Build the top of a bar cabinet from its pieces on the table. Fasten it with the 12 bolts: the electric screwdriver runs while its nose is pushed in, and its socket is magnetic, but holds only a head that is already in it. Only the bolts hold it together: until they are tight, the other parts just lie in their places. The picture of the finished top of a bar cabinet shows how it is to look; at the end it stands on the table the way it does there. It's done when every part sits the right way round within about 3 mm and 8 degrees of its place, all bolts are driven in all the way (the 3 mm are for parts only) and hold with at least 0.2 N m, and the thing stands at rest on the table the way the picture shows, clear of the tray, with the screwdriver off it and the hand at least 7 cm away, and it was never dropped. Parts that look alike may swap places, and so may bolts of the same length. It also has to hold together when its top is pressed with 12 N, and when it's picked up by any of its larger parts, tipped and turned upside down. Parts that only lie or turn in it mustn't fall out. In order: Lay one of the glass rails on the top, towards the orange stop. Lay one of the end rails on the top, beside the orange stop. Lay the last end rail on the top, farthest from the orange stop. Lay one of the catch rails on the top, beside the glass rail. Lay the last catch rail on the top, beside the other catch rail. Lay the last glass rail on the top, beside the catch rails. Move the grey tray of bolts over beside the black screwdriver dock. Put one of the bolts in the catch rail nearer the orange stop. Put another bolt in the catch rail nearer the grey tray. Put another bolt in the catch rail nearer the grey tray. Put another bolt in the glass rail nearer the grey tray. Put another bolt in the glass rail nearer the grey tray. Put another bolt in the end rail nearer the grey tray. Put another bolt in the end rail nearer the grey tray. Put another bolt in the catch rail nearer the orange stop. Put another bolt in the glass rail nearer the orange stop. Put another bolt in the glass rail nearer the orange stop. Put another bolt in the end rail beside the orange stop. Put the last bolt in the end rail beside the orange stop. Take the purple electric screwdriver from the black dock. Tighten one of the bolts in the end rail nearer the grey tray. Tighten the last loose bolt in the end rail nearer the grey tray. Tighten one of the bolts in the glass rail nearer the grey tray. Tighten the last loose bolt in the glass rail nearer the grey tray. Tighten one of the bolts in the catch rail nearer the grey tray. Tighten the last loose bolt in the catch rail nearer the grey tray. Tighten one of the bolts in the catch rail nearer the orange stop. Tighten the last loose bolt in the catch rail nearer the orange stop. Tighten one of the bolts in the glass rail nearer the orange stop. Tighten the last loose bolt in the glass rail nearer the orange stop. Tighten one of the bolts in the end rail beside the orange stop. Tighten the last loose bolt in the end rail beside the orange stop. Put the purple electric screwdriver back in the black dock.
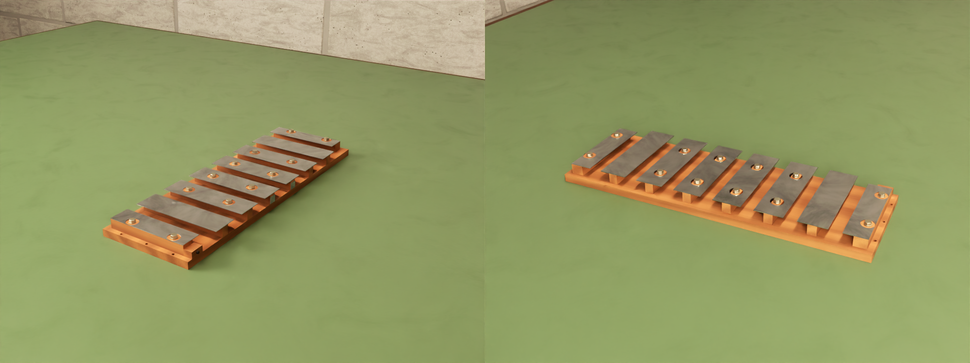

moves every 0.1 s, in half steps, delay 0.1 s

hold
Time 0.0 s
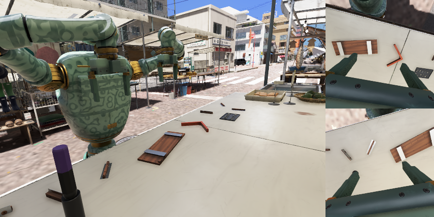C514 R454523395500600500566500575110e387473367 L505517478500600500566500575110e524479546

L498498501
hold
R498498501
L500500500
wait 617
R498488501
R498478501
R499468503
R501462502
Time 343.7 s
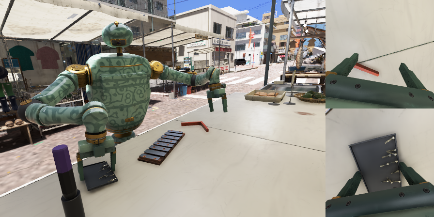C514 R435589382492600495583510555096e371533407 L575567487512598483539480410105e556528566

R501500502503500497500
R499500503503500497500
R499500503502500495500
R499500503502500495500
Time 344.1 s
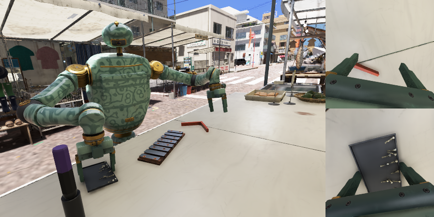C514 R435590382496600497583505555096e369534408 L575567487512598483539480410105e556528566

R500500500503500497500
R500500500
R500500500500500500500
hold
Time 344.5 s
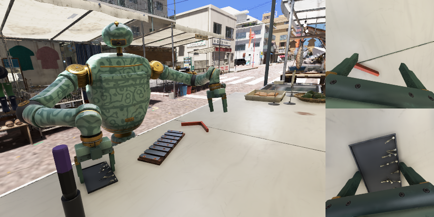C514 R435590382500600500583500555096e368534408 L575567487512598483539480410105e556528566

R498500501500500500500
hold
hold
hold
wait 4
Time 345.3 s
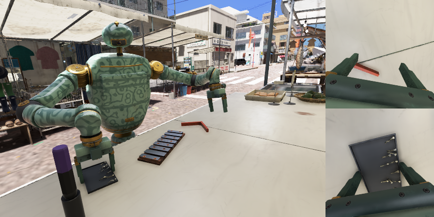C514 R435590382500600500583500555096e367534408 L575567487512598483539480410105e556528566

hold
hold
hold
hold
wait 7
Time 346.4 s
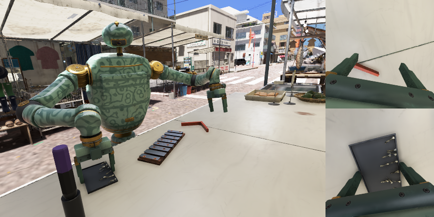C514 R435590382500600500583500556096e367534408 L575567487512598483539480410105e556528566

hold
hold
hold
hold
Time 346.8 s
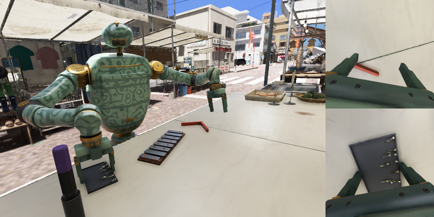C514 R435590382500600500583500556096e367534408 L575567487512598483539480410105e556528566

hold
hold
hold
hold
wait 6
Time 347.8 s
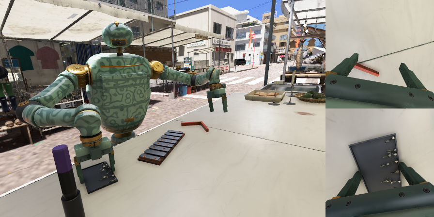C514 R435590382500600500583500556096e367534408 L575567487512598483539480410105e556528566

hold
hold
hold
hold
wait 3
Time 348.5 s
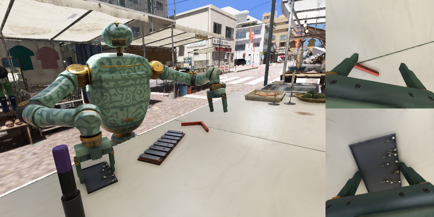C514 R435590382500600500583500555096e367534408 L575567487512598483539480410105e556528566

hold
hold
hold
hold
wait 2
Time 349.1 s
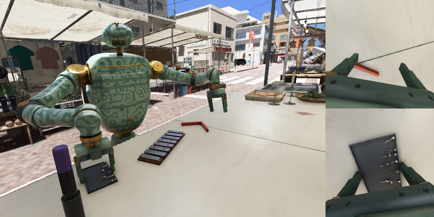C514 R435590382500600500583500555096e367534408 L575567487512598483539480410105e556528566

hold
hold
hold
hold
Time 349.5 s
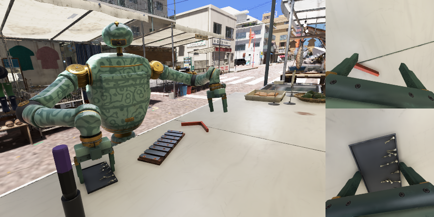C514 R435590382500600500583500556096e367534408 L575567487512598483539480410105e556528566

hold
hold
hold
hold
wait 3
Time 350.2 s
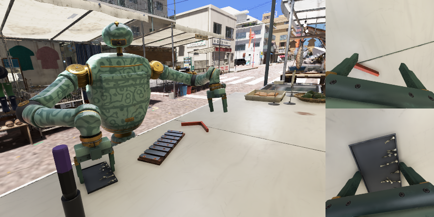C514 R435590382500600500583500556096e367534408 L575567487512598483539480410105e556528566

hold
hold
hold
hold
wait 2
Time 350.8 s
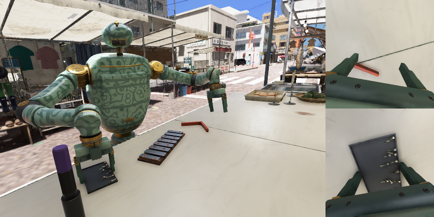C514 R435590382500600500583500556096e367534408 L575567487512598483539480410105e556528566

hold
hold
hold
hold
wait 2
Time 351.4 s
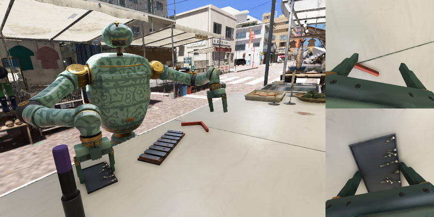C514 R435590382500600500583500556096e367534408 L575567487512598483539480410105e556528566

hold
hold
hold
hold
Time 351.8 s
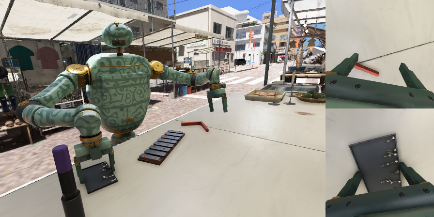C514 R435590382500600500583500556096e367534408 L575567487512598483539480410105e556528566

hold
hold
hold
hold
hold
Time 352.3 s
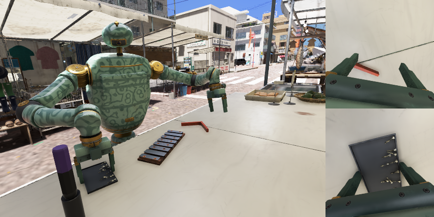C514 R435590382500600500583500556096e367534408 L575567487512598483539480410105e556528566

hold
R501500502
hold
hold
hold
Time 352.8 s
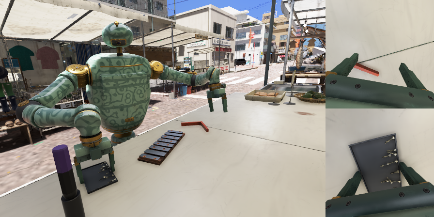C514 R435590382500600500583500556096e367534408 L575567487512598483539480410105e556528566

hold
hold
hold
hold
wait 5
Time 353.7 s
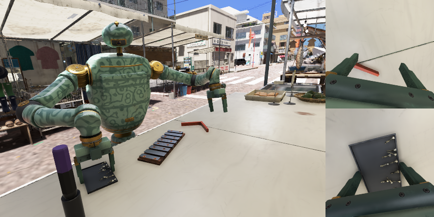C514 R435590382500600500583500556096e367534408 L575567487512598483539480410105e556528566

hold
hold
hold
hold
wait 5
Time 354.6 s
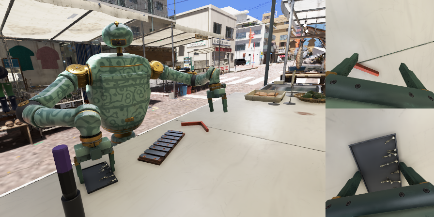C514 R435590382500600500583500556096e367534408 L575567487512598483539480410105e556528566

R499506503500500500514
hold
hold
hold
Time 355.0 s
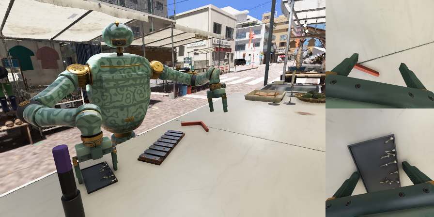C514 R435590383500600500583500556109e368534408 L575567487512598483539480410105e556528566

hold
R496500500
R496494500
R498480501499498503500
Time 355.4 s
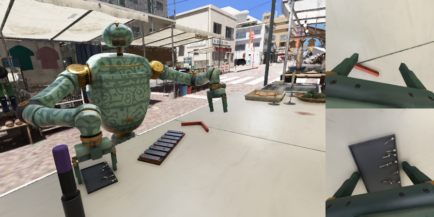C514 R435590382500600500583500555110e367534408 L575567487512598483539480410105e556528566

R498468501499496503489
R498464501495488504500
R499466503495478509482
R501472504492470514500
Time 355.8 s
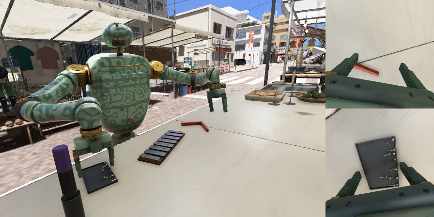C514 R434583383496600497577505563081e368531407 L575567487512598483539480410105e556528566

R502480506490462517483
R501486504488458520500
R501490504489456521482
R500492506492454523500
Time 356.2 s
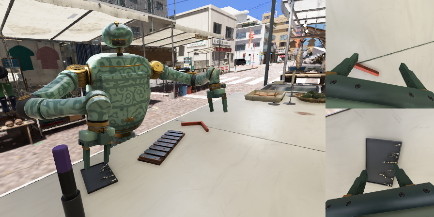C514 R435580384484598486552521583045e373529405 L575567487512598483539480410105e556528566

R500492506492456524483
R500494506493458526500
R502496506496458527483
R500498506498458529500
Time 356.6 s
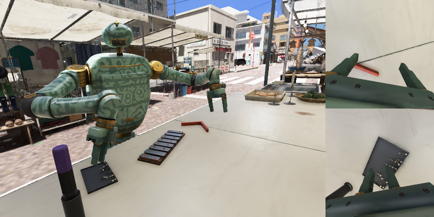C514 R435578385472592474517531593011e378527404 L575567487512598483539480410105e556528566

R500498506498458529500
R500500506499460530500e531476492
R502500506500460532500e537464490
R502502506502462533500e540464493
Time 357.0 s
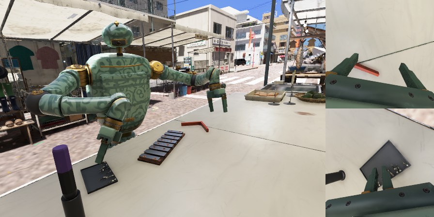C514 R435579386461584463479531593011e385523403 L575567487512598483539480410105e556528566

R500504506503464535500e542468497
R500504506503464535500e544470498
R500506506506466536500e544476502
R500508506507470534500e543482505
